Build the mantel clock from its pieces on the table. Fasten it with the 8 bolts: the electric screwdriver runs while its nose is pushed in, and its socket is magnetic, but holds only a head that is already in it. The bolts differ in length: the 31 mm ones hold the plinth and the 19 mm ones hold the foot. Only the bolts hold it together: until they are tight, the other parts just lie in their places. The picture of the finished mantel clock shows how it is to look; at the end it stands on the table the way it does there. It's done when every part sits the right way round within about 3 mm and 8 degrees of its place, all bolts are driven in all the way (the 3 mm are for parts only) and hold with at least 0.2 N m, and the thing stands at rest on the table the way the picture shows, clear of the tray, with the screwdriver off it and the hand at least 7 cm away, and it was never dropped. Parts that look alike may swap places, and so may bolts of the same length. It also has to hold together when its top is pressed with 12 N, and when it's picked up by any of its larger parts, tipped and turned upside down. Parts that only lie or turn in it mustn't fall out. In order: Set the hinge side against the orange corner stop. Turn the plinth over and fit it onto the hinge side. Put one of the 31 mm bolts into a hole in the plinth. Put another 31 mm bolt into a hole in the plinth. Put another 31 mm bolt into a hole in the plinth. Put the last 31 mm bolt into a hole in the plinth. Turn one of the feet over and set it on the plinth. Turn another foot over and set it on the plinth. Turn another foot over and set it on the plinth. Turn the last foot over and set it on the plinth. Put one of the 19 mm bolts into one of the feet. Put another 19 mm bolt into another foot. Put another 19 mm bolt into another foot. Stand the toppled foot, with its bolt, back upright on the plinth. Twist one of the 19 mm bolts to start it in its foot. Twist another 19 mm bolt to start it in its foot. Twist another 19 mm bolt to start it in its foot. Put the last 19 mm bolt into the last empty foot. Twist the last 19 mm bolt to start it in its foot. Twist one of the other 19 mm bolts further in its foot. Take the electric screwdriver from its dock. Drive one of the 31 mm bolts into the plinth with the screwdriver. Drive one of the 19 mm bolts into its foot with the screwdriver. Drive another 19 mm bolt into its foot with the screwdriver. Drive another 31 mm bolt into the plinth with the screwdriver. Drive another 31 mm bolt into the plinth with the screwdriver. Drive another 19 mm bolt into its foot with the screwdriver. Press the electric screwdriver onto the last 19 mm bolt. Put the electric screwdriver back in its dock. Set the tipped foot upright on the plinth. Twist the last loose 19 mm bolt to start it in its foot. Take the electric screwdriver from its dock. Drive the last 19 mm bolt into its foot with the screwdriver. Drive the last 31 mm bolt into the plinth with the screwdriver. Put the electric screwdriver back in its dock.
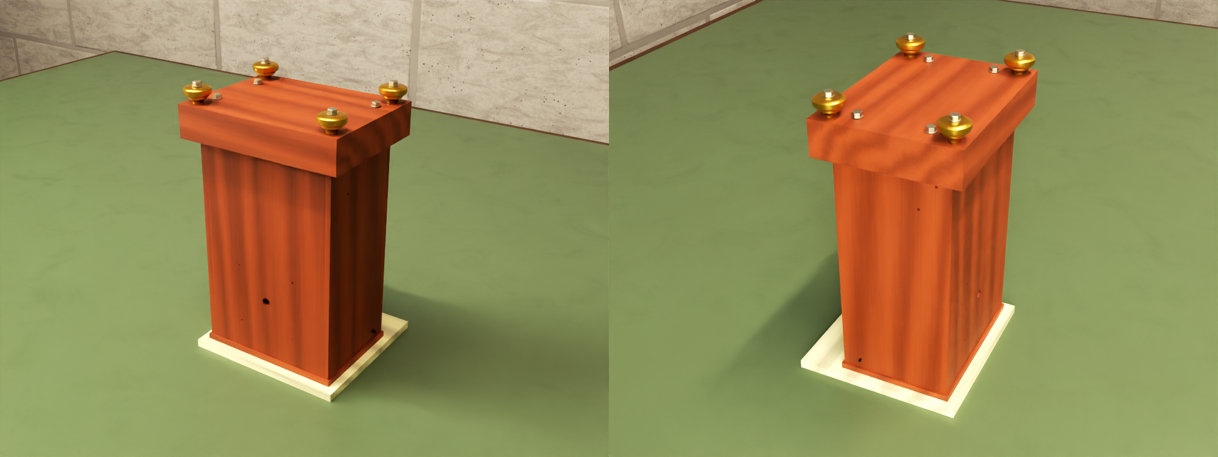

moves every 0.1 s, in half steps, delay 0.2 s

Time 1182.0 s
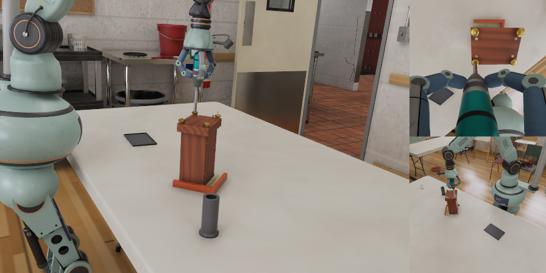C516 R499545550497600498425496434029t500474632i521507631m482507630e426439559

Rt500512494
Rm513488490
Rt500513493
hold
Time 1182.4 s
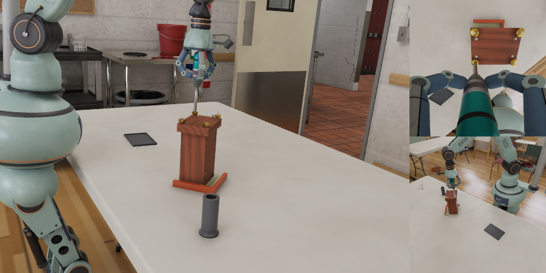C516 R499545550497600498424496435029t500475632i520508631m481507630e426439559

hold
Rt500512494
R500504500501500502500
R502502499502500504500
R506500499501500508500
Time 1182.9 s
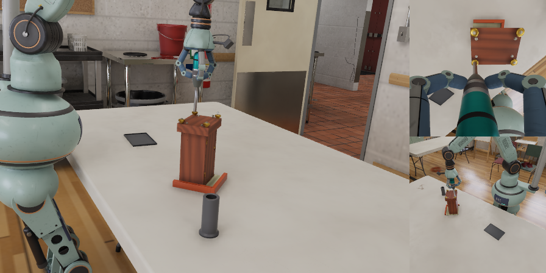C516 R499545550497600498424496435029t500475632i520508631m481507630e426439559

R518502497504500520500
R529506492507500532500
R535508489509500535500m513489491
R534508492511500535500
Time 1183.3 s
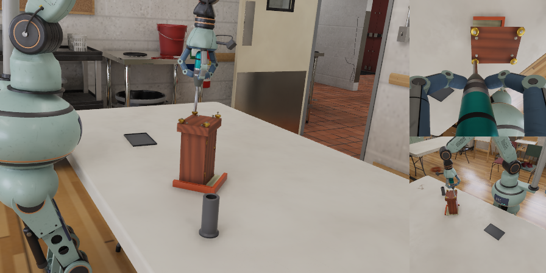C516 R501544549487599500425490434029t500475632i520508631m481507630e435445557

R532508493510500537500m513490491
R529506492508500534500
R519498494505502522500t500511494i489495493
R506490498m513491491
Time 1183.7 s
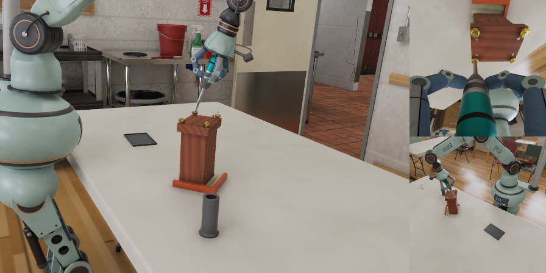C516 R508545547461592507430475433029t500475632i519509631m480506631e452463553

R494482502500500496500i490495494
R490476502497500488500
R490470502495500483500m514491491
R492468501494500476500
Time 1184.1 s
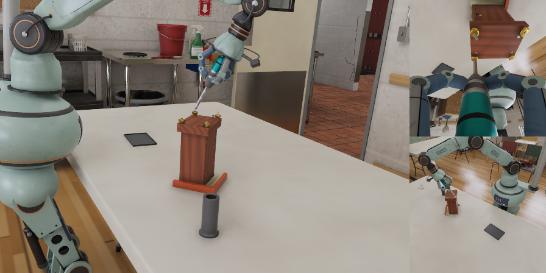C516 R509543547458590509431474433029t500475632i519508631m480507631e451462553

R498474496493500473500
R508484492491500469500
R511490491493500468500
R511492491493500473500
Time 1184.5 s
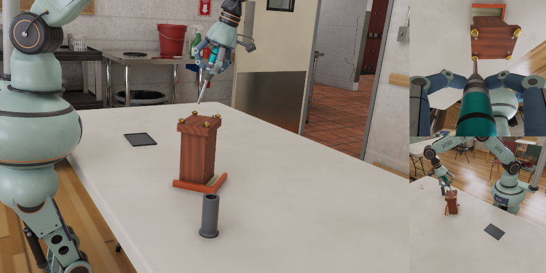C516 R508538547475597504427483434029t500475632i519508631m480507631e440450556

R509496492494500476500
R507498495495500483500t500510495m514492491
hold
hold
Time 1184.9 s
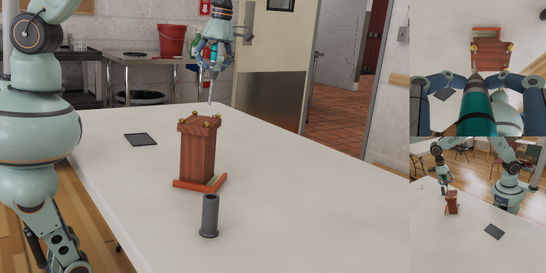C516 R511537545494600499424495435029t500475632i519508631m480507631e433444557

hold
hold
R500498500
hold
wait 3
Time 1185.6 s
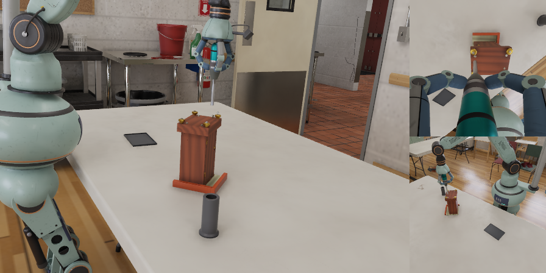C516 R512537544496600498424495435029t500475632i519508631m481507631e433444557

hold
hold
hold
hold
Ri489495493
hold
Rm514492490
hold
hold
hold
hold
Rm514493490
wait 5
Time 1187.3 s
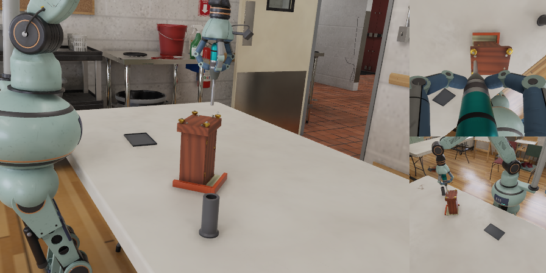C516 R512537544496600498424495435029t500475632i520508631m481508631e433444557

hold
Rm514492490
hold
Ri488495492
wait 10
Rt500509496
Rm515492490
hold
Ri487495492
hold
hold
hold
hold
Rm515493490
hold
R504498500501500497500
